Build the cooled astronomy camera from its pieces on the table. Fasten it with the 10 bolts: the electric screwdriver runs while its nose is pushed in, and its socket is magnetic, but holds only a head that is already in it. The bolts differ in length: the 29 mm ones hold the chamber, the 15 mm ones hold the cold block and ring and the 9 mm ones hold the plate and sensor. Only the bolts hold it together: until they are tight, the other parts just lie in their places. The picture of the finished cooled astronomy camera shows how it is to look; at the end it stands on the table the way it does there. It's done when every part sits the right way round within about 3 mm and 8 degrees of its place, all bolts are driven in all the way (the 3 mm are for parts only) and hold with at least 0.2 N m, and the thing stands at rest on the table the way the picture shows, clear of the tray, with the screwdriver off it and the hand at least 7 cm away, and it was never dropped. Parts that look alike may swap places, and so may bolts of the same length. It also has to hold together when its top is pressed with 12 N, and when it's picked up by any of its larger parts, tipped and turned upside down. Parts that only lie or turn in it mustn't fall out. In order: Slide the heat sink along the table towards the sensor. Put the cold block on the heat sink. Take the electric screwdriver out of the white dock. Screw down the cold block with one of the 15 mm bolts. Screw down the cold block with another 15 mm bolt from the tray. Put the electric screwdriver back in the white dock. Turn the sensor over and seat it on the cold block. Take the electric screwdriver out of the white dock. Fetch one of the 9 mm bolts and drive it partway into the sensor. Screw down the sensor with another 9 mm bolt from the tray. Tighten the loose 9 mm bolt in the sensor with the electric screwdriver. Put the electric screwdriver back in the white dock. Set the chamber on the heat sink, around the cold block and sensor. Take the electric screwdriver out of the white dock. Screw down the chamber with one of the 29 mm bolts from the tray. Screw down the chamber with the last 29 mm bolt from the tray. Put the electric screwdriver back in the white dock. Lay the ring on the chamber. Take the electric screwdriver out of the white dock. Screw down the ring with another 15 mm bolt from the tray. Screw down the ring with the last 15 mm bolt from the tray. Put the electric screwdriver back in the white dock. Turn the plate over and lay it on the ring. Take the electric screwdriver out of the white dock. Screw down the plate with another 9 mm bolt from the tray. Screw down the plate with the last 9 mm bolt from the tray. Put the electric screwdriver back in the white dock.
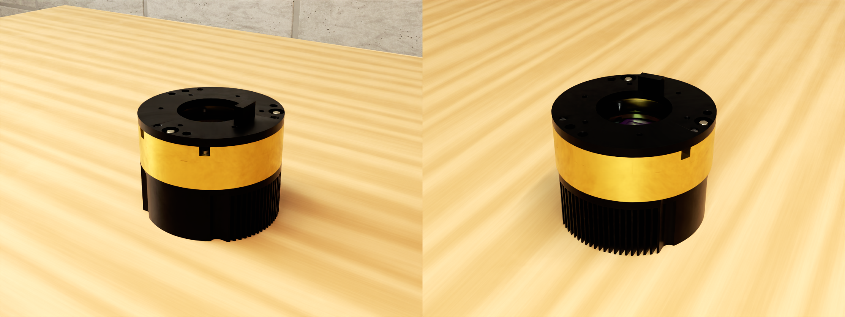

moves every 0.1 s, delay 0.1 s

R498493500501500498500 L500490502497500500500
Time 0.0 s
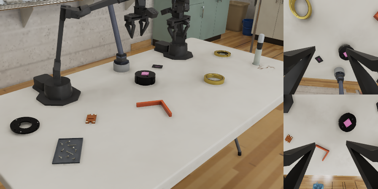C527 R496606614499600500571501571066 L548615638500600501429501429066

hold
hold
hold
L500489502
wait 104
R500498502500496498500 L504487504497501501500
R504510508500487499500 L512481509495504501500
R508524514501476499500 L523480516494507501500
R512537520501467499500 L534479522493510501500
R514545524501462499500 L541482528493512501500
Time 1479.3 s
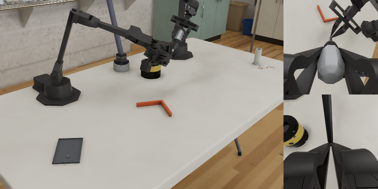C527 R534644616546575548569503428002 L547614632461579453408470526033

L497486501480534480500
L497486501480534480500
L498486501480534480500
L498486501479535479500
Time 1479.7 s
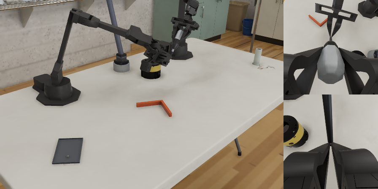C527 R534644617547575548569503428002 L547614632461579453421498561033

L498486501479535479500
L499486502479535479500
L499486502480532481500
L499486502485522487500
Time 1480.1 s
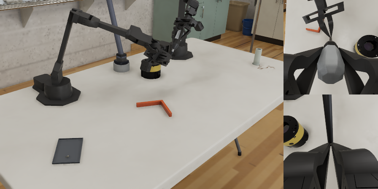C527 R534644617547574548569503428002 L547614632461579453454528584033

hold
L499486502494504498500
hold
hold
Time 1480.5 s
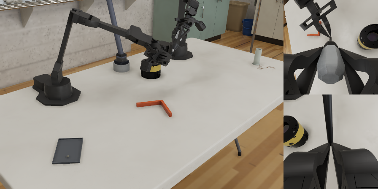C527 R534644617547575548569503428002 L547614632461579453470537588033

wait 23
R502485503
R503489502
R503491502 L499486502498497502500
L499486502500493505500
R503489502 L499485502501492506500
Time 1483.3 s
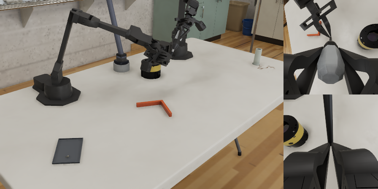C527 R534644617547574548570502429002 L547614632461579453469537587033

R503486503501500497514
R502485503 L498485502498497503500
R502486503
R501486503
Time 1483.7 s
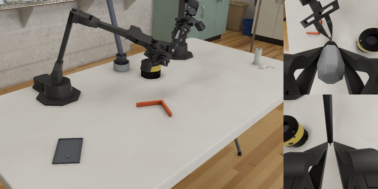C527 R534644617547574548570502428016 L547614632461579453462533586033

hold
hold
hold
hold
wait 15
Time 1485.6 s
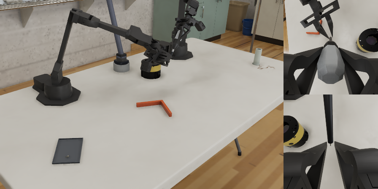C527 R534644617547574548570502429016 L547614632461579453462533586033

hold
hold
hold
hold
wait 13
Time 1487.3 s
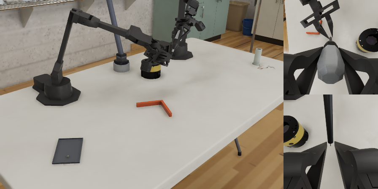C527 R534644617547574548570502429016 L547614632461579453462533586033

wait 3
R499482499 L498482502
R494473495500500496500 L498478503495500501500
R491466487500501496514 L497474504494500501500
R489462476498501495500 L496472505493501500500
R492468463497502496500 L491471509494504499500
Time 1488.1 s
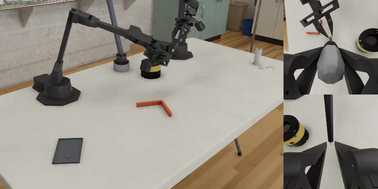C527 R533643616546574548570502429021 L547614632461579453462532586033

R497482451496503499500 L484470515496507497500
R501493441495505500500 L475468524498511494500
R503497433493506500500 L467466531500515492500
R503501428492506501500 L461464537501518490500
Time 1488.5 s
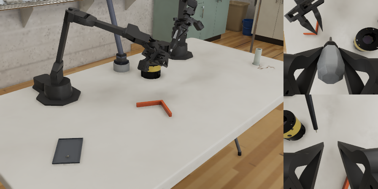C527 R531640603547577544568500427030 L544615635461582458467531589033

R502504426492506502500 L460463542503519488500
R499504425492507502500 L462464546503519486500
R495504424492507502500 L466466548503519486500
R491503425493507503500 L470469550502518485500
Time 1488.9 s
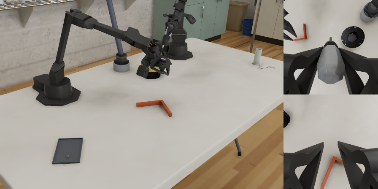C527 R532643582547581534563496423030 L532612646466590473490524596033

R487503428493507503500 L473473552503518484500
R482503430494506503500 L476477554503518483500
R479502430493506504500 L480481555503518482500
R476503429494507504500 L485484550502516484500
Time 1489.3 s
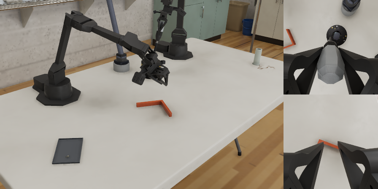C527 R528646560545586525558493419030 L523611660479597489513514598033

R473503429494507505500 L490489541500513487500
R471503430494507505500 L495495530499509492500
R468503432494507505500 L498498520
R465504435494507505500 L500498512497503499500
